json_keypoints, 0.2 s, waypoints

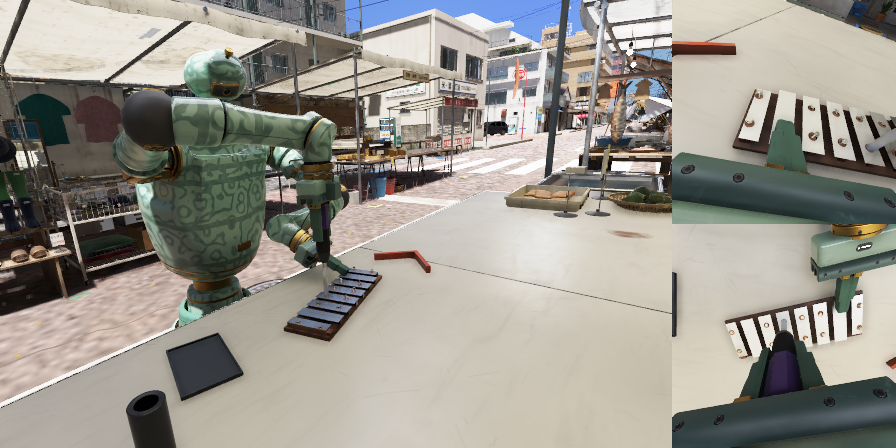R 521 -155 167, 0 0 -100, -1 100 0, 29. L 510 -34 33, 88 0 -47, 0 -100 1, 0. Base. Camera 874 -787 374, -43 87 -25, 90 43 -5
{"right": {"points": [521.0, -154.7, 286.6, 521.6, -179.2, 166.7, 520.9, -130.5, 166.6]}, "left": {"points": [404.4, -34.0, 88.9, 510.4, -44.1, 32.7, 510.4, -24.1, 32.6]}, "base": [0.0, 0.0, 0.000]}

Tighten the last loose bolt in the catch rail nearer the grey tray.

{"right": {"points": [523.5, -154.6, 292.1, 524.3, -174.0, 172.1, 523.1, -135.6, 172.1]}, "left": {"points": [406.7, -33.2, 80.5, 510.7, -43.0, 20.6, 510.6, -23.0, 20.5]}}
